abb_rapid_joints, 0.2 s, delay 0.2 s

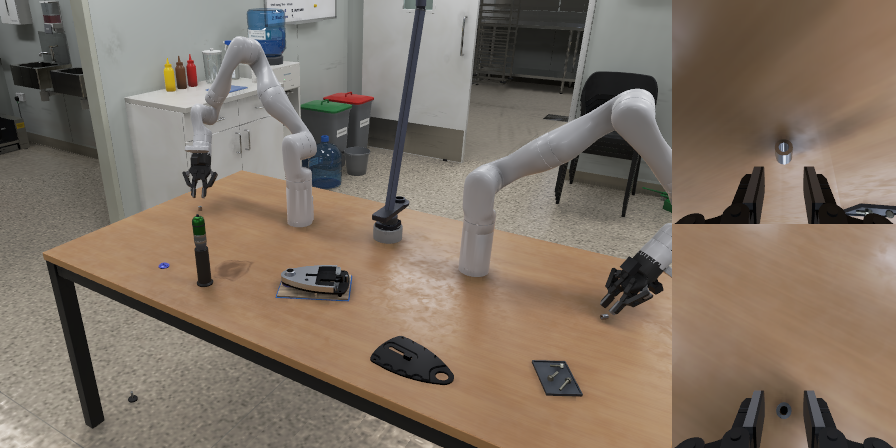R joints -107 47 -18 99 -19 57 135, 170 -721 75, 49 29 -82, 50 -87 0, 28. L joints -88 54 18 89 -35 76 -14, 117 726 48, 44 -42 -80, 69 73 0, 28. Camera 1561 783 844, -77 -49 -42, -54 84 0
T_ROB_R: MoveAbsJ [-106.7,46.9,-18.2,98.8,-19.2,56.8,135.3], vmax, fine, tool0;
T_ROB_R: g_MoveTo 28.1;
T_ROB_L: MoveAbsJ [-87.9,53.6,18.1,89.3,-34.8,76.4,-13.6], vmax, fine, tool0;
T_ROB_L: g_MoveTo 28.1;

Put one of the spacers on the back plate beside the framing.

T_ROB_R: MoveAbsJ [-106.6,46.8,-18.2,98.9,-19.2,56.7,135.3], vmax, fine, tool0;
T_ROB_L: MoveAbsJ [-89.9,56.6,17.2,87.7,-36.3,77.4,-12.8], vmax, fine, tool0;
T_ROB_L: g_MoveTo 27.5;
